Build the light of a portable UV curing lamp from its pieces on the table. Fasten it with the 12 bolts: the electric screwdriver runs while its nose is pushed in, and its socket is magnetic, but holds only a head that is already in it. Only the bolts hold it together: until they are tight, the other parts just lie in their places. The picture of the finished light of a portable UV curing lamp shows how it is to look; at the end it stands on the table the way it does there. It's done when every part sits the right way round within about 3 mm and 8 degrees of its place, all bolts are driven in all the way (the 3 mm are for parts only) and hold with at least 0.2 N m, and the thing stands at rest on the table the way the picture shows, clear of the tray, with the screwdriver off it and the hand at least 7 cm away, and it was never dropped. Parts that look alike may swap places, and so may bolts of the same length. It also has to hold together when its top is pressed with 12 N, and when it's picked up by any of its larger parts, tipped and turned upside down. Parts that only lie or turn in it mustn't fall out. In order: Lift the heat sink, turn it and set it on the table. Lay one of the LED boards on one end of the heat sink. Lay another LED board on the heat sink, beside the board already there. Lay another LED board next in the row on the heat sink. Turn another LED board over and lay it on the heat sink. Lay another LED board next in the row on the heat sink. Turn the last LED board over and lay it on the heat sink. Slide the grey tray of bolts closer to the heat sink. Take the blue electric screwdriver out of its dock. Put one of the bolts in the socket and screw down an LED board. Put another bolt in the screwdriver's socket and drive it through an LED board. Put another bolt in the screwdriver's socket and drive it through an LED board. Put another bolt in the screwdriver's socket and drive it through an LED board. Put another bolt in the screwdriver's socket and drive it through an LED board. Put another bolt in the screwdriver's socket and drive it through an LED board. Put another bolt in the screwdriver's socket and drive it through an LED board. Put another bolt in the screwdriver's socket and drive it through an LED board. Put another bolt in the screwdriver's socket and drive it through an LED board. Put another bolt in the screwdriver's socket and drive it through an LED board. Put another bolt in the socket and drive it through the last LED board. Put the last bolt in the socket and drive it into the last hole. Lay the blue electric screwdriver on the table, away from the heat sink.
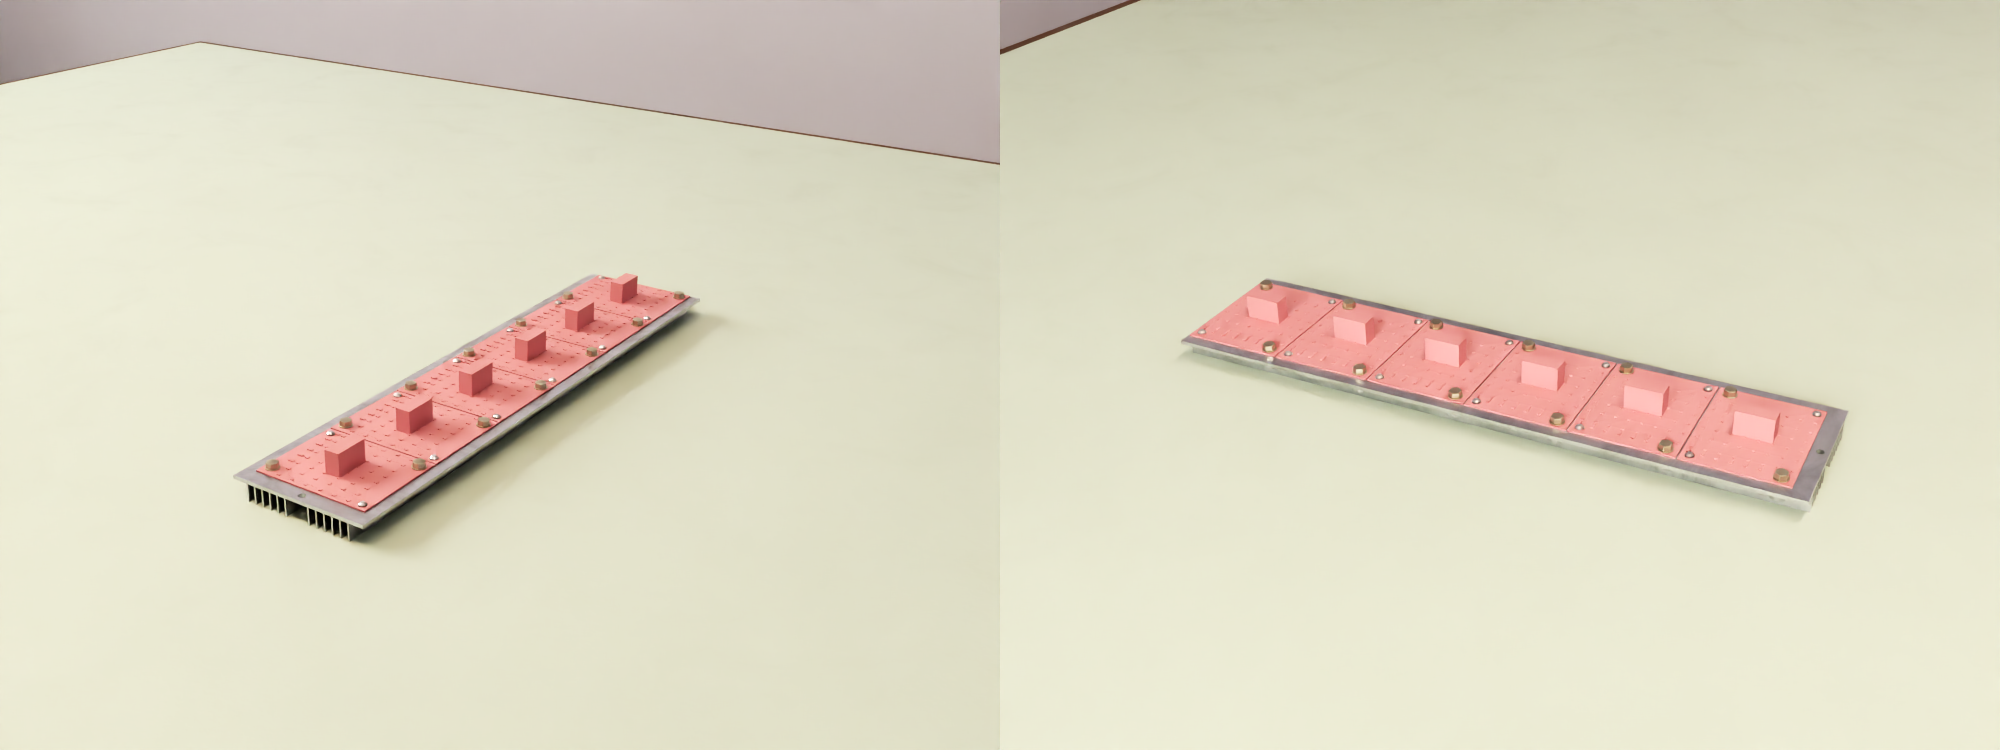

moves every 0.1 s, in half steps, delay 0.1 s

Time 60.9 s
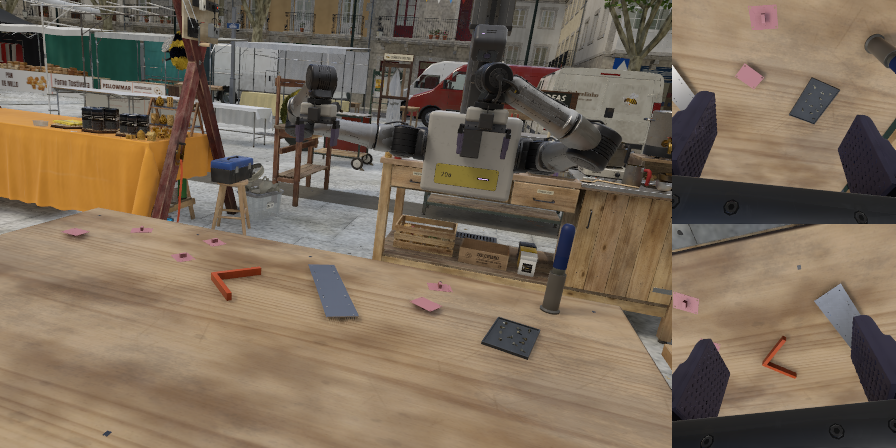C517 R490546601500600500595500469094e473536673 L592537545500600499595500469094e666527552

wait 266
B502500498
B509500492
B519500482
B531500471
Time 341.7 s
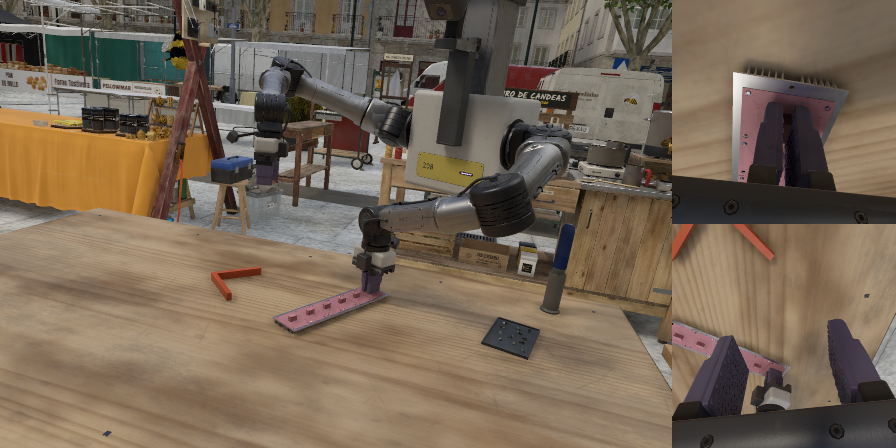C517 R461567551500600500509500600062e461501631 L531625524499600500569501428007e581550465

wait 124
L500502500500500500514
L500502500500500500511
hold
hold
hold
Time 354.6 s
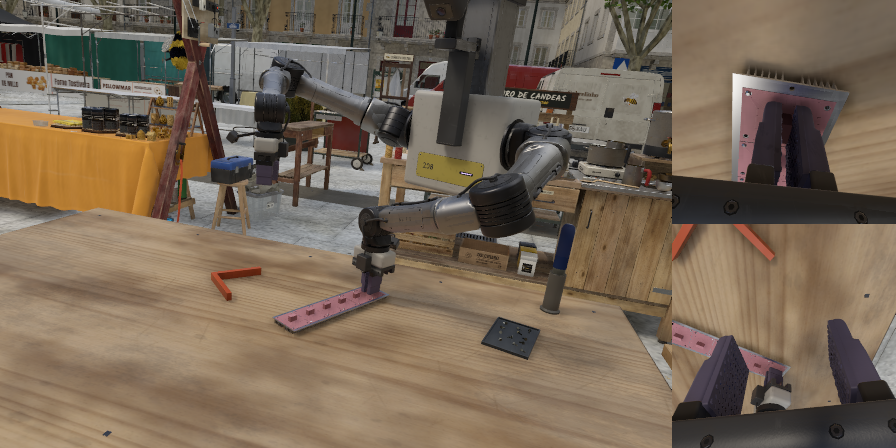C517 R461567551500600500509500600062e461501631 L531625524499600500569500428013e581550465

hold
R503500499500498500508 L500496500
R514506494498488499500 L500486500
R532516487496474498500 L500474500
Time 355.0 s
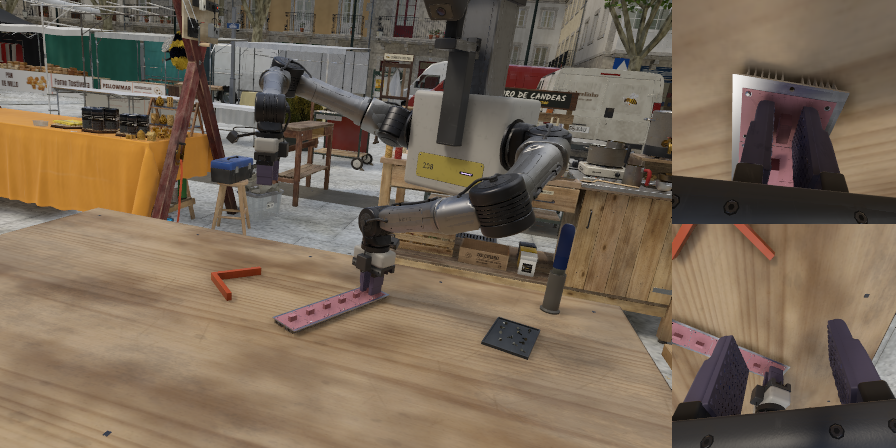C517 R462567551500600499507501600062e461501631 L531625524499600500569500428018e581550465

R555528477493454496500 L500456500
R575538469489438494500 L499440497e500458491
R588544465488430494500 L491428482
R595546464487426495500 L482426461
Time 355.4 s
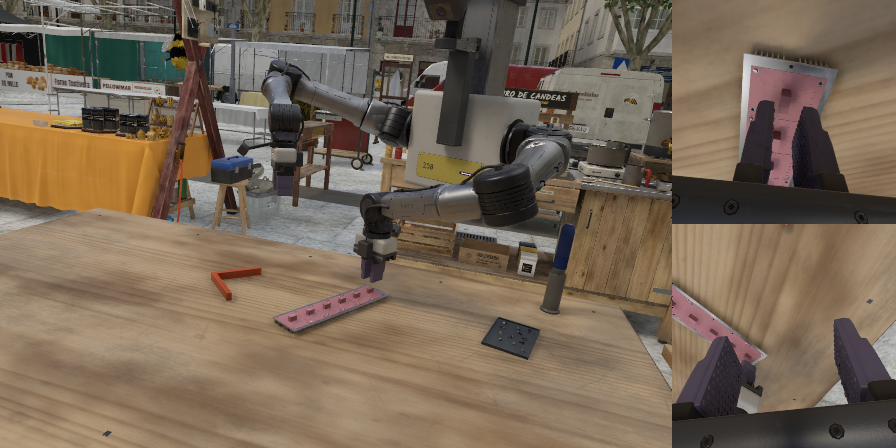C517 R474573546504600494472507596070e460504627 L531615524499600500569501428018e581545464

R600548464483422498500e496522451 L471430440
R603546463480422499500 L460436425
R601544462480424499500 L455438418498500499500
R599542461479424501500 L454438420e514458491
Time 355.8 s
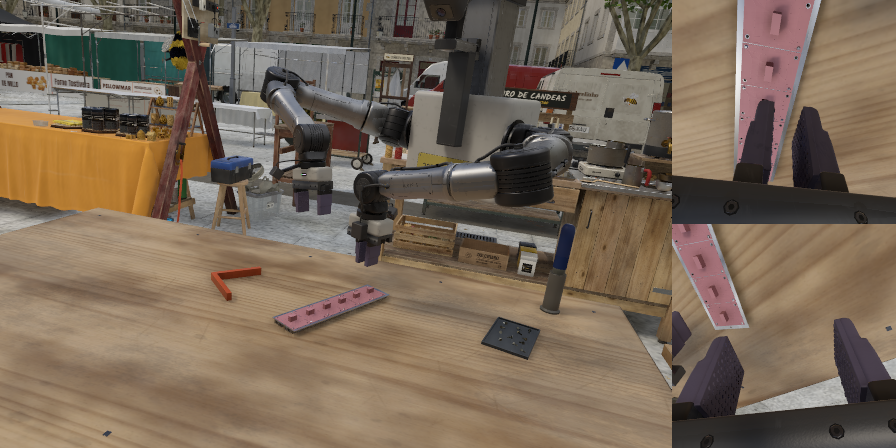C517 R495583539511599487426517565070e459509617 L524600511499600500569500428018e585535460

R597542461478424502500 L456440421
R597542461478424504500e511528422 L458440421
R599544461477426506500 L458440420
R599548461474426507500 L457438419
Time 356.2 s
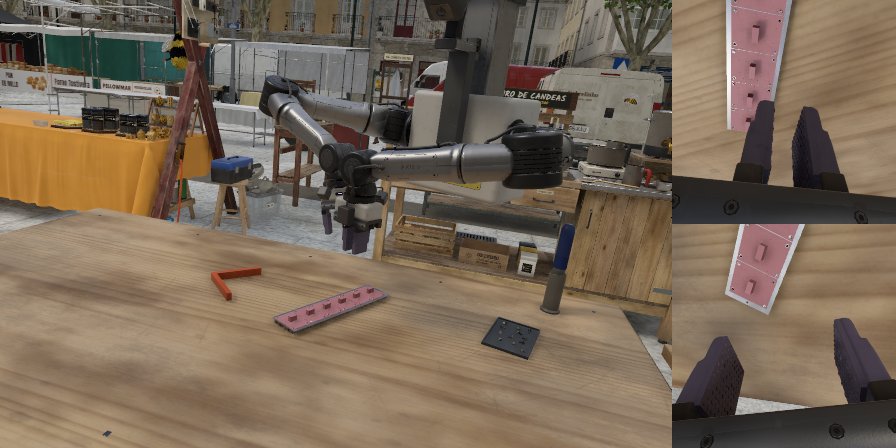C517 R515591531518596480403521514070e461515602 L516587494500600500569500428018e588527458

R596548462473426508500e526538419 L456440421
R594542463472428510500 L457440423e488474510
R588540465471432512500 L459442427
R578536466472440510500 L463444433
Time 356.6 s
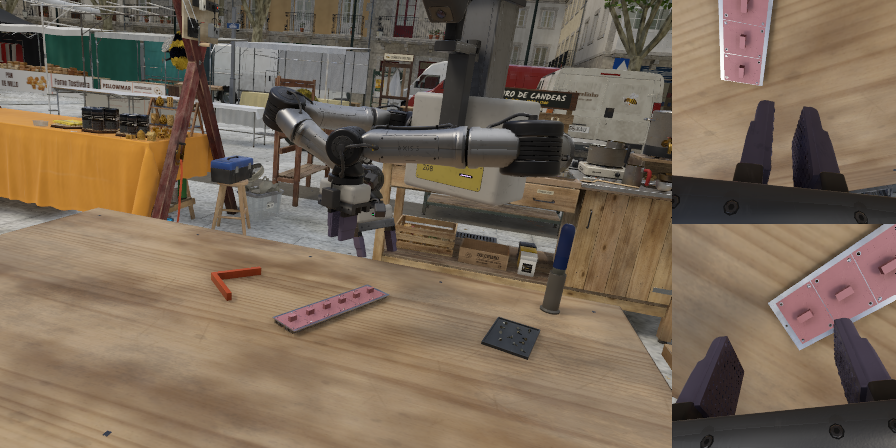C517 R536601523524593473409512459070e466522584 L507575477500600500569500428018e587523459

R558532476480454508500 L473462448
R539520486486470506500e520512465 L484474467
R517508493494486503500 L492490485
R505502496497496501500
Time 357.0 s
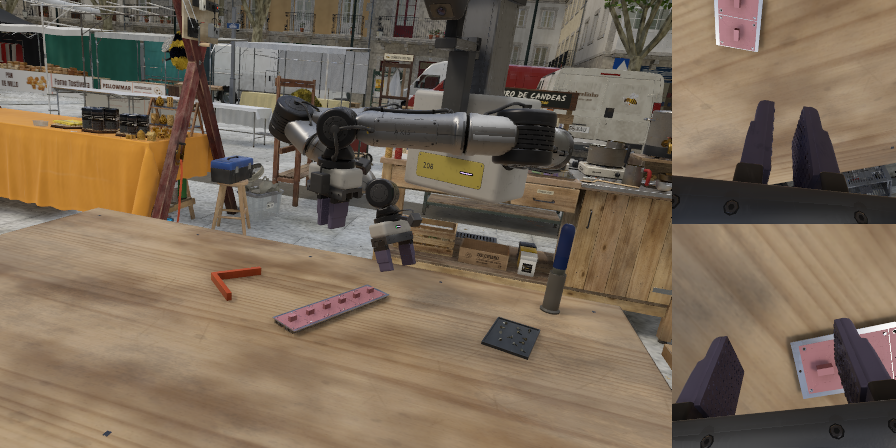C517 R547606519528590468425500434070e472528573 L502567468500600500569500428018e584519462

hold
hold
hold
hold
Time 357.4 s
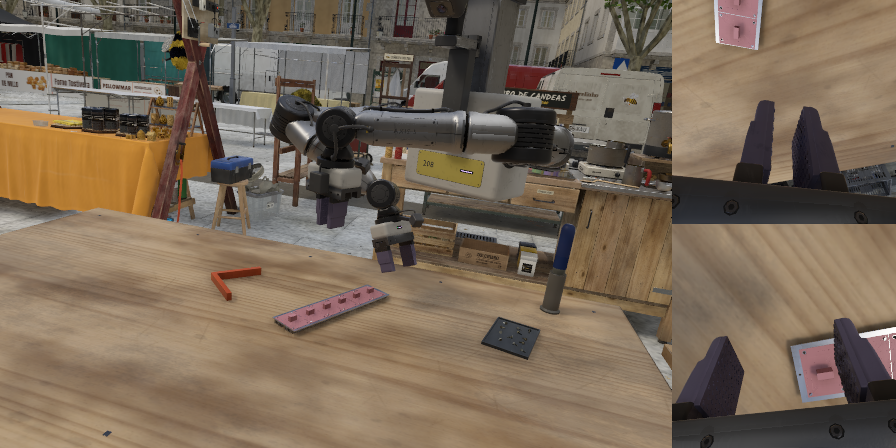C517 R547606518528590468426500433070e473527572 L502567467500600499569500428018e584518462

hold
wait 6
B500500501
B501501506
B503502516
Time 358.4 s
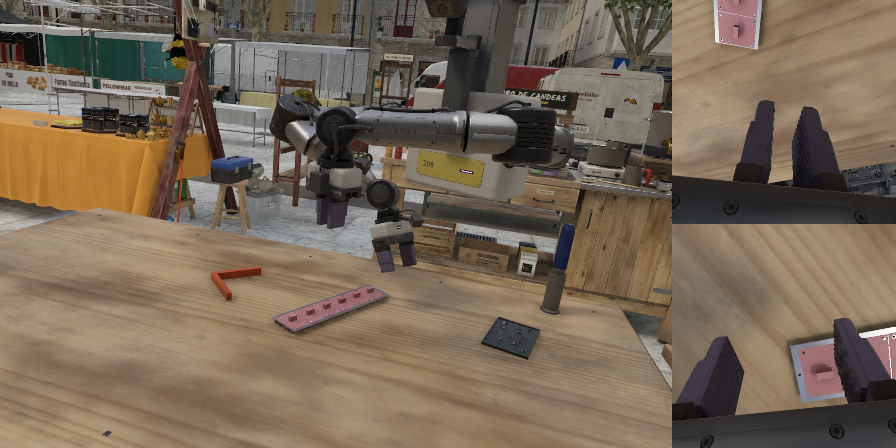C517 R547606518528590468426500433070e473527572 L502567467500600499569500428018e584518462

B505502529
B506503540
B508504550
L503500499 B510504559
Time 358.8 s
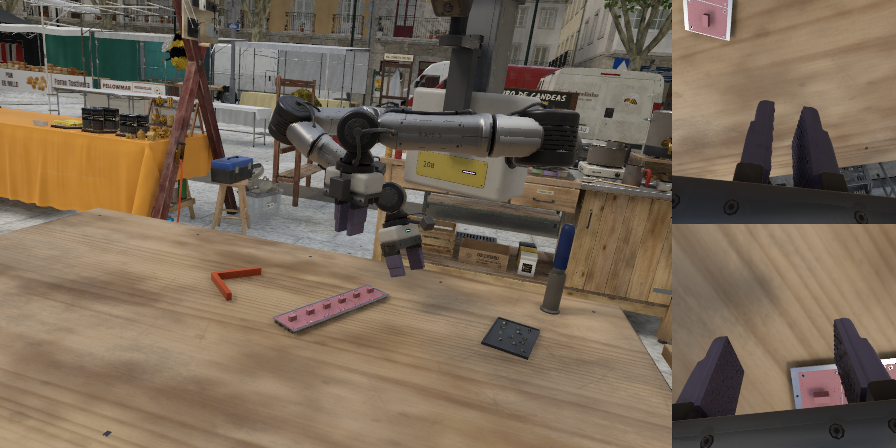C517 R553606512531590471432500427070e474527561 L512567457499600499575500434018e593518459

B512504566
B513505572
B514504577
B515503582
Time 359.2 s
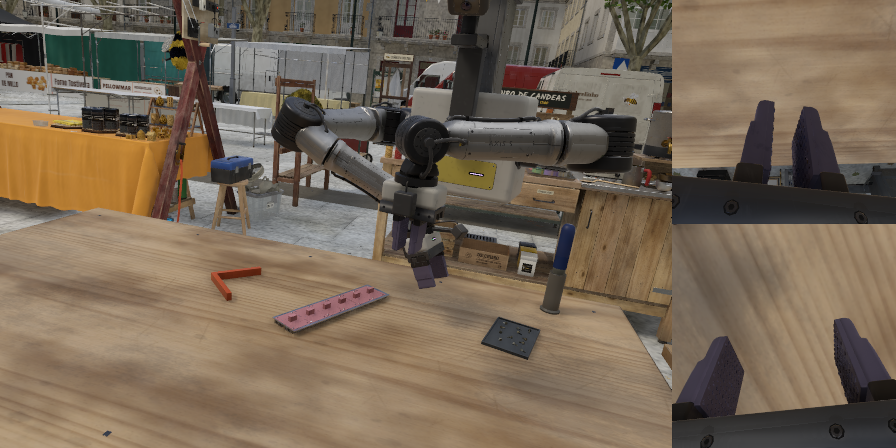C517 R567606499536590477447500415070e480527534 L538567438500600499587500450018e615518456

B516503583
R499500502 B516502582
B515500579
B514500576
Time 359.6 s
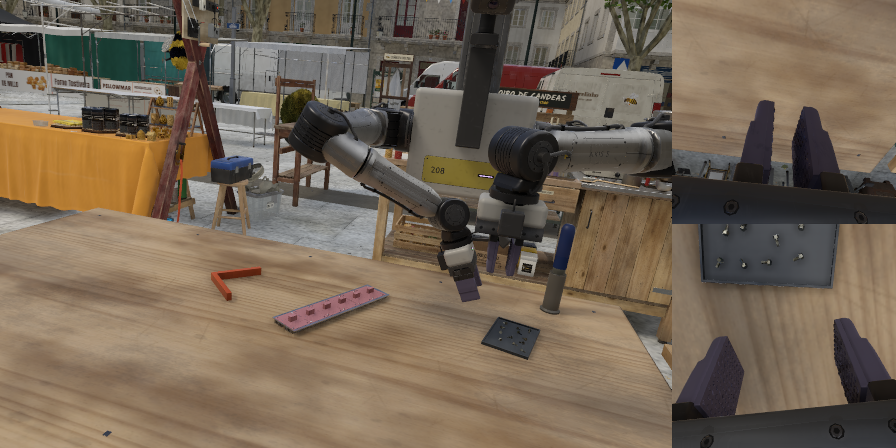C517 R586606488541590487469500405070e493527502 L572567421500600499596500472018e643518457

B513500571
B512498565
B510498556
B508498547
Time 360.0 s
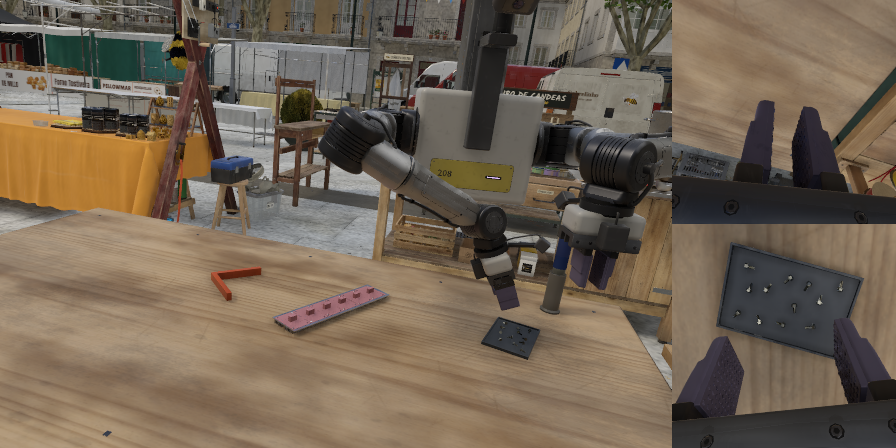C517 R602606484543590495489500401070e509527477 L602567415500600499600500492018e665518465

B506498536
B505499526
B503500514
hold
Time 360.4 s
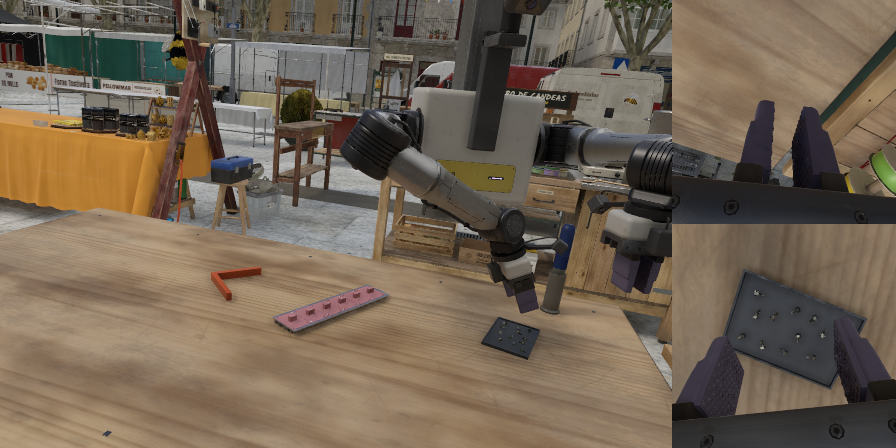C517 R610606483543590499499500400070e519527465 L617567415500600499600500502018e676518471

hold
hold
hold
hold
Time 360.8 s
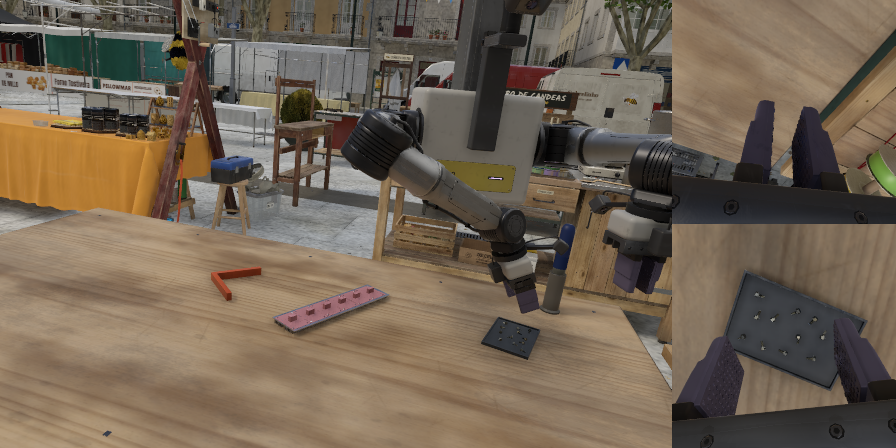C517 R610606483543590499499500400070e520527465 L617567415500600499600500502018e676518471

hold
hold
hold
hold
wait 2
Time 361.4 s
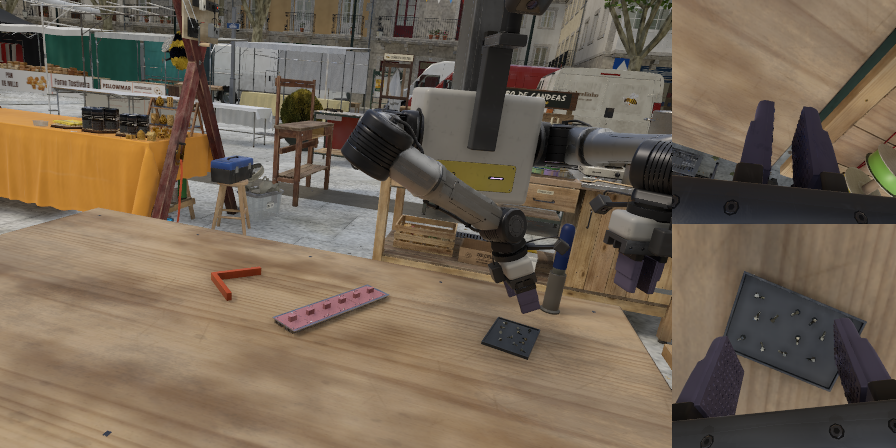C517 R610606483543590499499500400070e520527465 L617567415500600499600500502018e676518471

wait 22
R500500500500500500460
R496504498500500500460
R491508495500500500460
R482516491500500500460
R475524487500500500460
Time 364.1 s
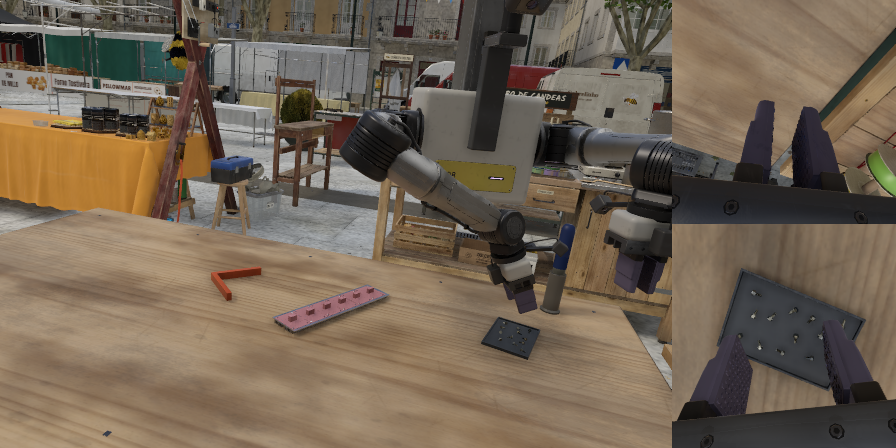C517 R609608482543590499499500400051e519528465 L617567415500600499600500502018e676518471

R467530485500500500460
R464534483
R463536481
R465536480500498500500e477508506
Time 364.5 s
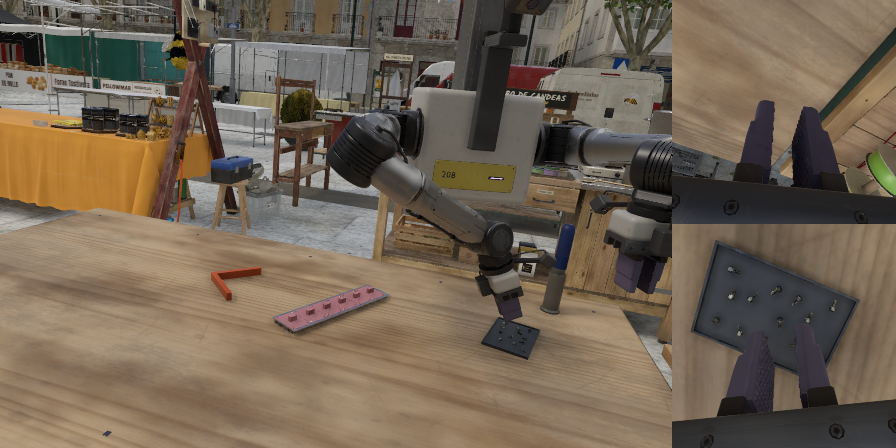C517 R602614479543590499499500400015e513531466 L617567415500600499600500502018e676518471

R473534483
R481532488
R489534494
R496530498
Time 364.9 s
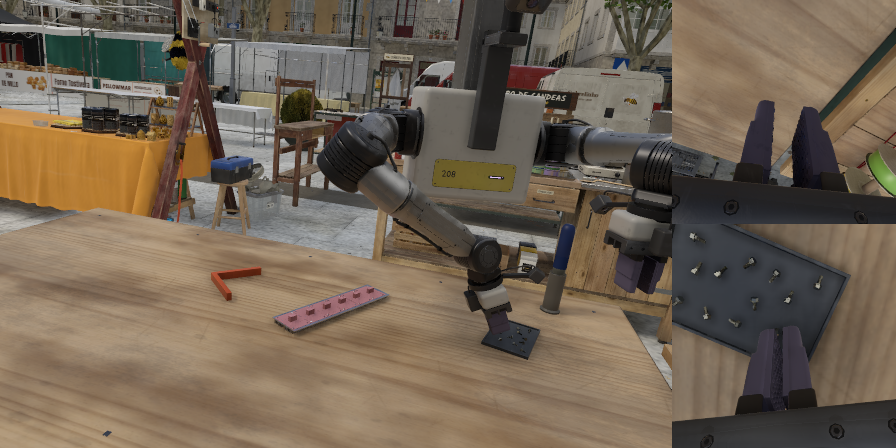C517 R597621476543590500500500400004e509534467 L617567415500600499600500502018e676518471

R500524500
R502518501
R502512501
R500506500
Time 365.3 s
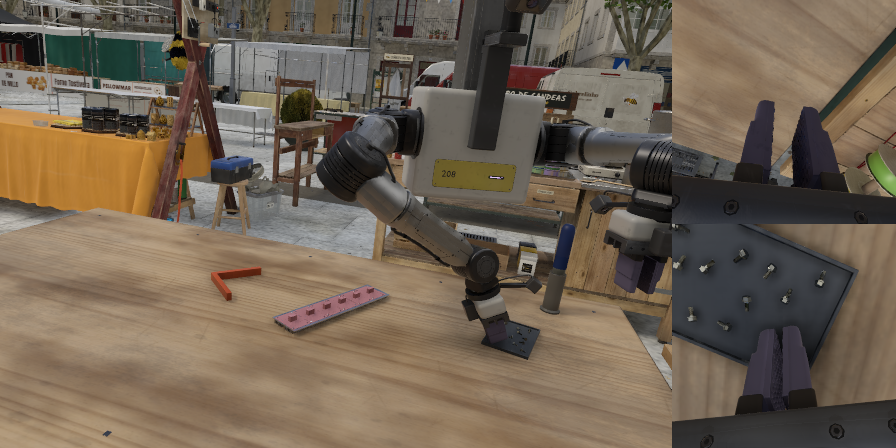C517 R597626476543590500500500400004e509539467 L617567415500600499600500502018e676518471

R500506500
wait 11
R496506498
R488504496
R478504491500502500500
R464504488
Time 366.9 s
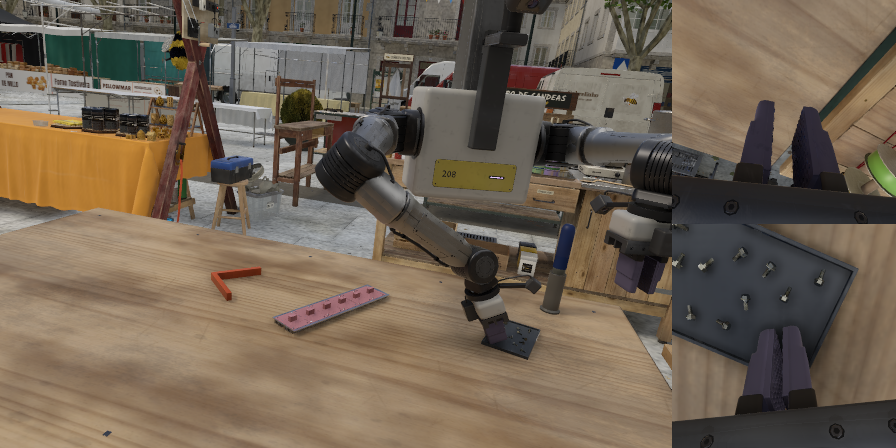C517 R596626475543590500500500400004e509539467 L617567415500600499600500502018e676518471

R452504484
R437504478
R428504474
R426504473
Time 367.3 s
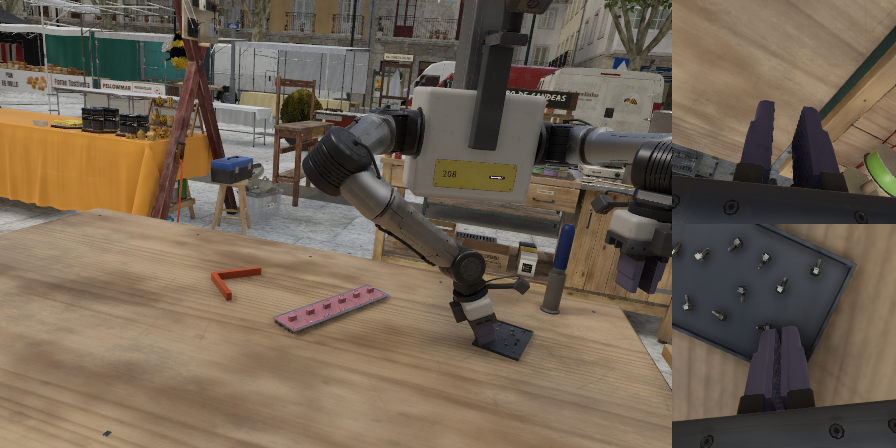C517 R588626473544590500499500400002e502537469 L617567415500600499600500502018e677518471

R428504474
R427502475
R425504475
R425504475
